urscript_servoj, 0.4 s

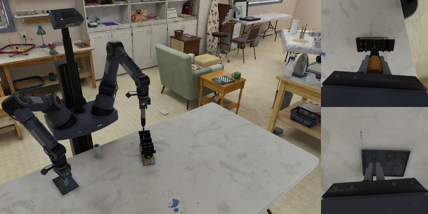R joints 28 51 18 99 -58 40 -72, 469 -284 39, 0 0 -100, -97 -23 0, 7. L joints -35 27 -43 92 -2 66 56, 472 243 304, -1 0 -100, -86 50 0, 28. Torso joints 550. Base. Camera 1550 -423 1081, -70 52 -50, 59 81 1
servoj([0.4855, 0.8849, 0.3213, 1.7363, -1.0088, 0.7028, -1.2556]) # right
rq_move(238) # right
servoj([-0.6022, 0.4629, -0.7470, 1.6032, -0.0407, 1.1550, 0.9761]) # left
rq_move(191) # left
set_torso([0.550])
set_base([0.000, 0.000, 0.0000])

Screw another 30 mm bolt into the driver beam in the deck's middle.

servoj([0.4838, 0.9227, 0.2977, 1.7206, -1.0291, 0.6749, -1.2376]) # right
rq_move(235) # right
servoj([-0.6009, 0.4626, -0.7472, 1.6074, -0.0413, 1.1506, 0.9750]) # left
rq_move(255) # left
